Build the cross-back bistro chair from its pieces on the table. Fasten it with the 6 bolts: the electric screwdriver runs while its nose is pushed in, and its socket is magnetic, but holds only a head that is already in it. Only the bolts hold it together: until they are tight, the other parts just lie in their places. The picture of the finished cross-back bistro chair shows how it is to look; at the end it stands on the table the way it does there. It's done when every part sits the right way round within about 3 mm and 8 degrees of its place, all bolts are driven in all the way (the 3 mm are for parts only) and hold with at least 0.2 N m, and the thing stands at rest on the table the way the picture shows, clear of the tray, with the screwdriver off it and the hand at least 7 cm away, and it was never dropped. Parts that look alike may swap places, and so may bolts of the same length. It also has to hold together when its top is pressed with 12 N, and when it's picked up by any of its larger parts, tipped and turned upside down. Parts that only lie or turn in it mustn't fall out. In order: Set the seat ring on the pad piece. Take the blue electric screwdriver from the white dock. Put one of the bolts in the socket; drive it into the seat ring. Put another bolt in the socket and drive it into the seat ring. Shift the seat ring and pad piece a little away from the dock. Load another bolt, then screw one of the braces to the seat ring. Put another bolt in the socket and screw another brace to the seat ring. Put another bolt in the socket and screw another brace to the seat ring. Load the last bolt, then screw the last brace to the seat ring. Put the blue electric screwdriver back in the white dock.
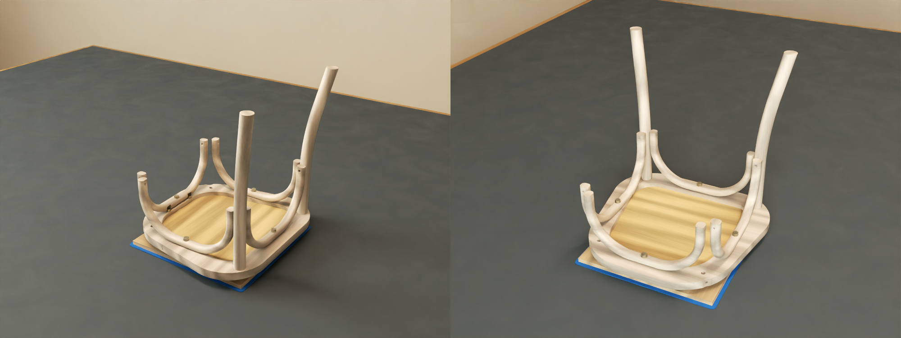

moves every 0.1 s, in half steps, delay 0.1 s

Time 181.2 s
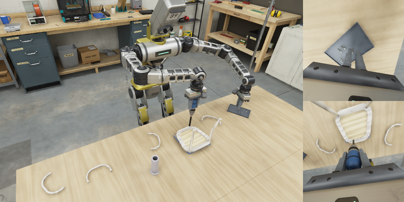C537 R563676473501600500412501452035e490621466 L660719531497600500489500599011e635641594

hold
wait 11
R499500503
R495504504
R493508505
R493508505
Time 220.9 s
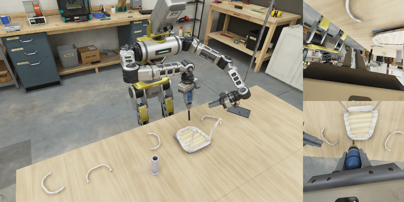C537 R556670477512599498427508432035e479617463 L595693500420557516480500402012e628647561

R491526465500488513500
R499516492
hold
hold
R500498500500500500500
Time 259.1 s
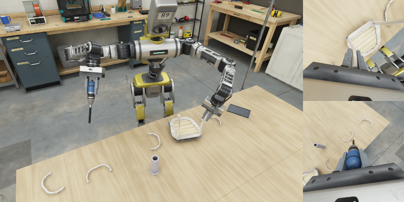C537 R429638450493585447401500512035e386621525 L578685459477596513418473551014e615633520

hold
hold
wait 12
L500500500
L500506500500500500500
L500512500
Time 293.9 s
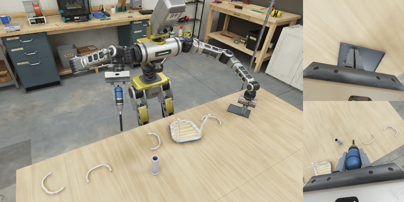C537 R466636436508584447401500485035e404622493 L664721517498600497413500549002e634644579

R589510550511496494500 L430466489500450517500
R597516550514494491500 L429474488501442521500
R600522551517490489500 L435482490503438525500
R600526553521490488500e548482457 L439488490505438524500
R599526555524490485500 L442490492507440525500
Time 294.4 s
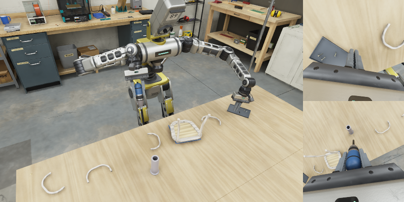C537 R491640450517590459402509480035e414618482 L646714514483598492402483501002e636641584

R597522556524488485500 L446488492510440526500
R597520554525486482500 L449486493512440526500
R598518553525488482500 L450486491513440525500e500496504
R598520551525488482500 L450488491516442526500
R598524551525488482500 L450492493519444527500
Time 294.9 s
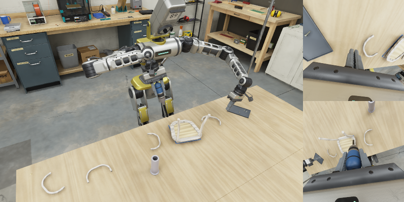C537 R517646465533593483408528474035e428616472 L632710511466593487423464447002e636641587

R597526554523488481500 L449492493519444529500
R595524557521488482500 L448488491521444528500
R595524557521490482500e564516477 L450488493523446528500
R597524554519490482500 L450488493526448529500
R597526550517492483500 L448488491528448530500
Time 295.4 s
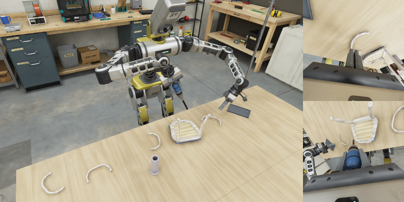C537 R543653480547588507416547472035e446620464 L618707509450585483471464411002e635641587

R595530544514494486500 L444488493528450530500
R588530538509494490500e576520491 L439484490530450529500
R576530534506496493500 L432484489533452531500
R553524521 L424480485529460528500
R527518509 L421478487523470521500e503498490
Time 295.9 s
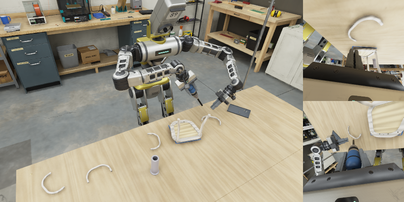C537 R566662492554582519422557473035e466626461 L601704506436574479521490403002e635643587

R509510501e506502500 L437484491513484512500
L464490494
L487496499
L496500500
L500500500
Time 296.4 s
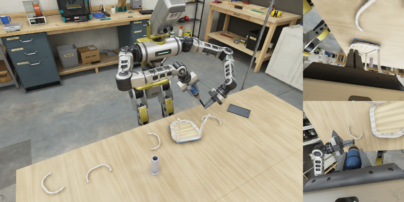C537 R568664492554582518422557473035e469627462 L590701504433571478532500405002e635642585

R500498500
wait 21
L500496496
L502494489
L502492482
L501490480
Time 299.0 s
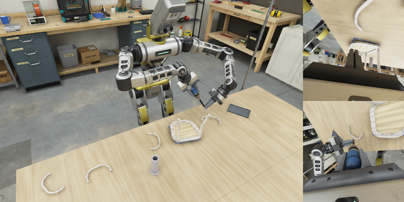C537 R568664492554582518422557473035e469627462 L590700503433570478532500405002e635642584

L501490487
L500492494
L497494499
hold
L500500500
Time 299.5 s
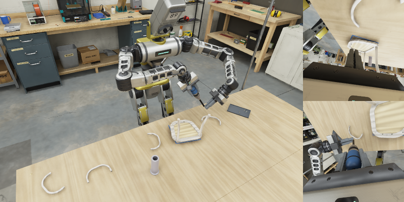C537 R568664492554582518422557473035e469627462 L590698500433570478531500405002e635642582

hold
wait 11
L497498499
hold
L497496499
R500498500499498498500 L498496501
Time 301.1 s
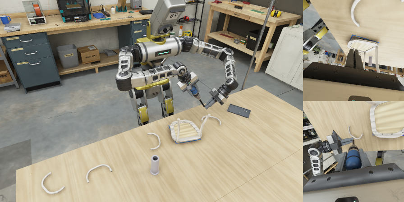C537 R568664492554582518422557473035e469627462 L590698499433570478531500405002e635642582

R500498500495492498500 L498496501498500505500
R500498500488482496500 L497496499497500510500
R500500500473462491500 L496496500496500512500
R500500500461444487500 L494496500495500515500
R500498500457436486500 L496498500494500517500
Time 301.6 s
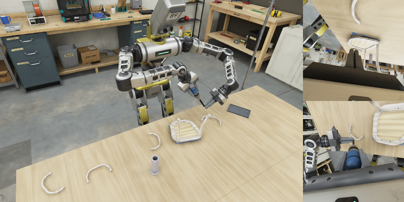C537 R568664492555582518434555450035e469627462 L589697499428565476531500405003e635643582

R501498502457438488500 L496496500495500517500
R501498502469456490500 L497496499497500510500
hold
R500500500514520503500
R500500500538554512500e500496500
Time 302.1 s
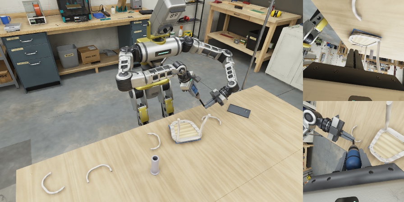C537 R568663493554582517462543418035e470627462 L589696499423558474532500405002e634646583

R500502500552578515500 L497498499
R500502500557588517500
R500502500562592518500
R500502500562590518500e498500501
R500502500557584517500 L497496499
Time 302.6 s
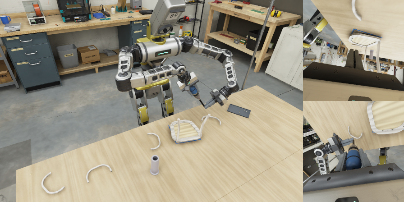C537 R568664492555582518418557494035e469627462 L589696499423558474532500405002e634646583

R498500501549572516500
R500502500531546510500
R501500502510514503500 L500500500
R501500502483476495500
R503498501464446488500
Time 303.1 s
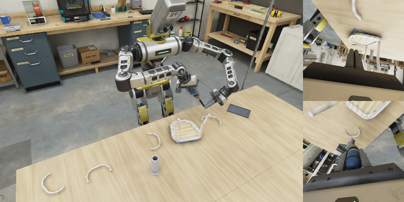C537 R568664492555582518421544542035e469627462 L588696499422558474531500405002e634645583

R503498501457434486500 L500498500
R503498501458436485500e502494499
R501500502466448489500
R501500502476464492500 L497498499
R501498502488480496500 L497496499
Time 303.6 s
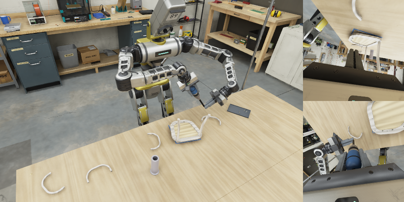C537 R568664492554582518420557480035e469627462 L589696499423558474532500405002e634646583

hold
hold
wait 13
L497500499501500502510
L498502501
L501502502
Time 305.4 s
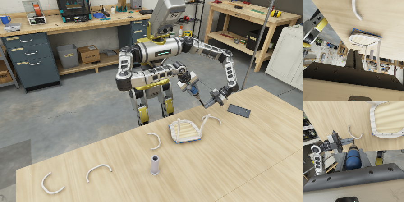C537 R568664492554582518422557473035e469627462 L588696499422558474532500405004e634646583

L505502502
R501500497499502498500 L512500504
L524496508
L531492510
L527490509
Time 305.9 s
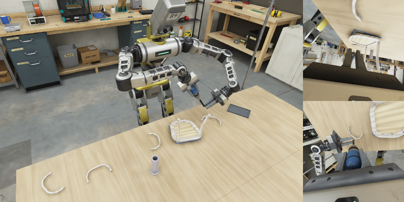C537 R568664492555582518422557474035e469627462 L591696500422557474531500405012e634646584

L517494506
L509498501
hold
L500498500
hold
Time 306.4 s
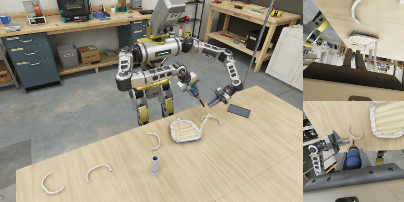C537 R568664492554582518422557474035e469627462 L595694501422557474532500405012e635645585

hold
hold
hold
hold
hold
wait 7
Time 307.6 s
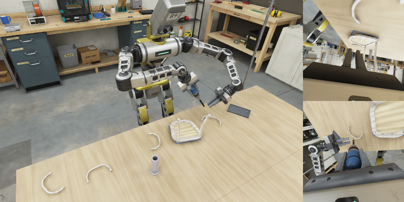C537 R568664492554582518422557474035e469627462 L595694501422557474532500405012e635645585

hold
hold
hold
hold
hold
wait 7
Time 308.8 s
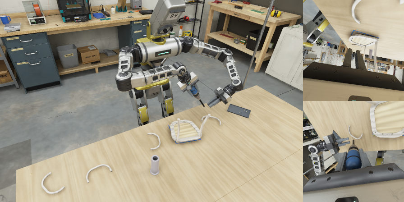C537 R568664492554582518422557474035e469627462 L595694501422557474531500405012e635645585

hold
hold
hold
hold
hold
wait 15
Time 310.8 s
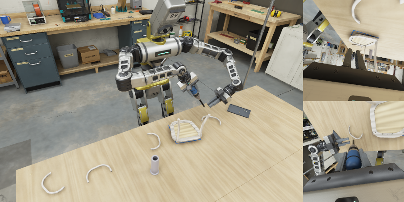C537 R568664492554582518422557474035e469627462 L595694501422557474531500405012e635645585

hold
hold
hold
hold
hold
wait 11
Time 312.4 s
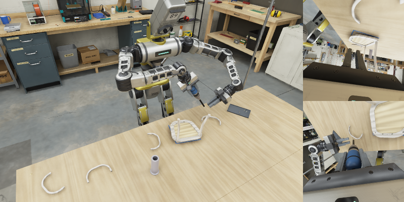C537 R568664492554582518422557474035e469627462 L595694501422557474531500405012e635645585

hold
hold
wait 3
L510492503497500499500
L519482506497502497510
L539486513489512483500
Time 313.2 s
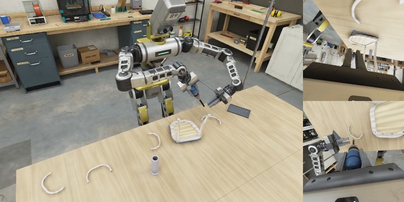C537 R568664492554582518422557474035e469627462 L596694502422557474531500405012e635645586

L559498521481524466515
L562512524476532458500
L557520522475538454513e505478507
L553522521476542453500
L553520521481544454513
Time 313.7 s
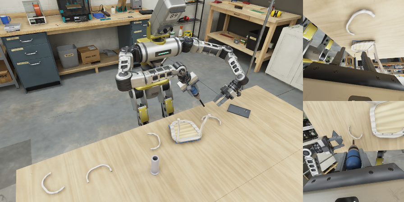C537 R568664493554582518422557474035e469627462 L609694507437575479506477403050e636640589

L551520524484544457500
L551520524487546458514
L553520523490548457500
L554518521493550458506
L555518522496552461500
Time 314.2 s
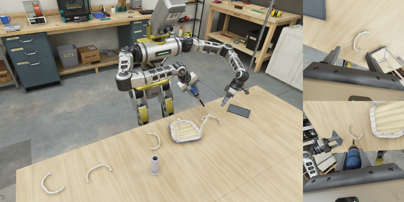C537 R568664492554582518422557474035e469627462 L624700513465593488454472415077e636637590

L556520526501552461500
L561524527503550463500
L563526526505548466500
L553526523505532479500
L539520520
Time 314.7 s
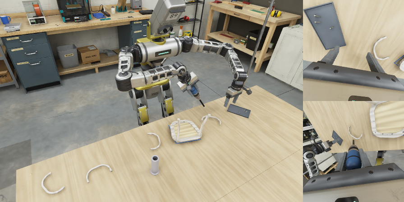C537 R568664492554582518422557474035e469627462 L639706520496600498415496448083e636637591

L521512511501502497500
L508504504
hold
hold
hold
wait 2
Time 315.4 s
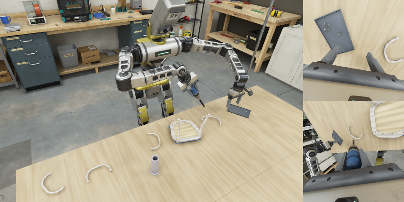C537 R568664492554582518422557474035e469627462 L645709522500600500412500453083e636637592

hold
hold
hold
hold
hold
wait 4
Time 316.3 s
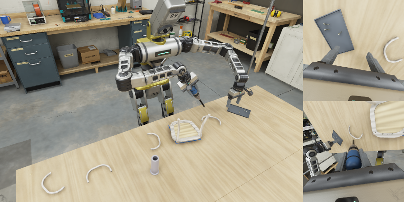C537 R568664492554582518422557474035e469627462 L645709522500600500412500453083e636637592

hold
hold
hold
hold
hold
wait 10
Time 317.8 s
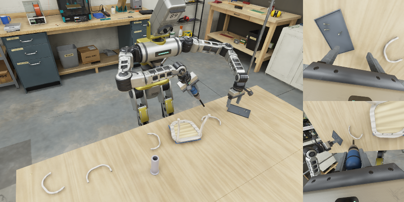C537 R568664492554582518422557474035e469627462 L645709522500600500412500453083e636637592

hold
hold
hold
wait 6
L498488501
L492474503500504500500
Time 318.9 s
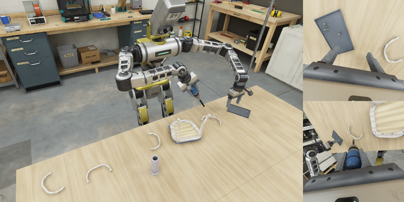C537 R568664492554582518422557474035e469627462 L645709522500600500412500453083e636637592

L483472506500524500500e502484510
L471478508500546500500
L466486506500560500500
L467492504500564500500
L472494504501564502500
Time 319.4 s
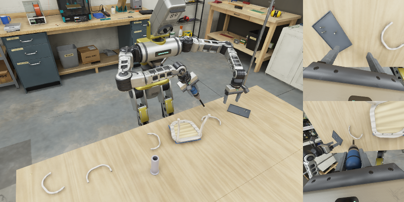C537 R568664492554582518422557474035e469627462 L639703524500600500402500481083e636634595

L475496507501566502500
L475496507500566500500
L476496505500564500500
L475498503500564500500
L475500503500566500500
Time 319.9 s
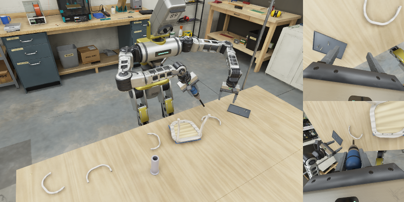C537 R568664492554582518422557474035e469627462 L632702525500600500409500540083e636634596

L478498504500566500500e500492500
L481498505500564500500
L481498505500564500500
L479500506500566500500
L479498506500566500500
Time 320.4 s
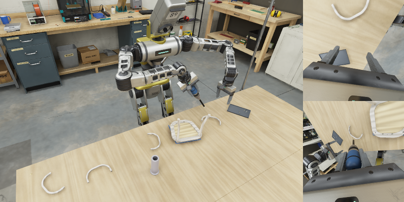C537 R568664493554582518422557474035e469626462 L626701526500600500448500586083e636633596

L479500506500564500500
L477500506500564500500
L478498504500566500500
L478498504500566500500
L478498504500564500500
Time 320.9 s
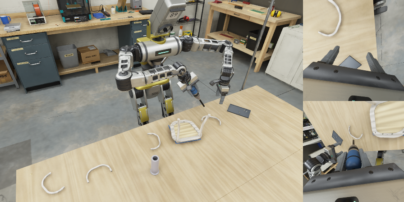C537 R568664492554582518422557474035e469626462 L620701528500600500507500600083e636634597

L478500504500564500500
L476500505500566500500e502494493
L474498505500566500500
L474496505500566500500
L473496508501564502500
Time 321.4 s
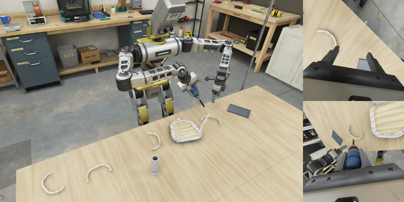C537 R568664492554582518422557474035e469627462 L614701529500600500564500577083e637633596

L469498507500564500500
L466498506500562500500
L464498507500558500500
L465498509500538500500
L467500508
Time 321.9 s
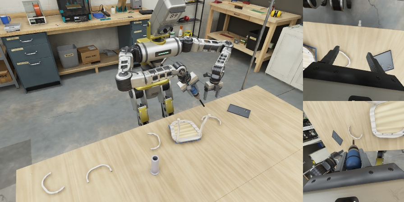C537 R568664492554582518422557474035e469627462 L606700530500600500596500529083e637634594

L479500506
hold
hold
L500500500
hold
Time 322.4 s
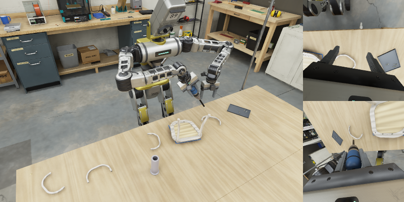C537 R568664492554582518422557474035e469627462 L601700531500600500597500523083e637634593

hold
L499500498500502500500 B500500497
R495498498 L498500494 B500500491
R489498493500504500500 L493500488500504500500 B500500484
R483498489500506500500 L492500484500506500500 B500500477
R481498488500506500500 L491500480500506500500 B500500470
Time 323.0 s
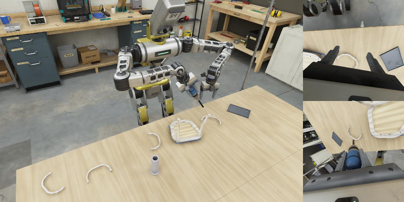C537 R565664490555582516421557477035e465627463 L599700528500600500598500519083e637634588

R481498488499506498500 L489498481500506500500 B500500463
R481498490499506498500 L487498481500506500500 B500500457
R479498490502506499500 L487500483500506500500 B500500451
R480498492502506499500 L487500483500506500500 B500500445
R483498494500506500500 L488500485500506500500 B500500440
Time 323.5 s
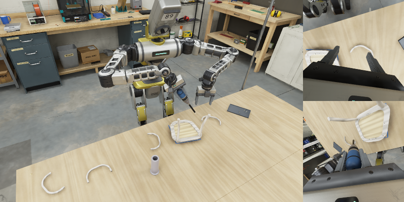C537 R547664481557582505419558493035e444627471 L588700510500600500600500498083e637636563

R483498495 L486500486 B500500435
R483498495500504500500 L488500490500504500500e493494481 B500500431
R484498497500504500500 L488498491500504500500 B500500427
R487498499500504500500 L488498491500504500500 B500500424
R487500500500504500500 L489500493500504500500 B500500421
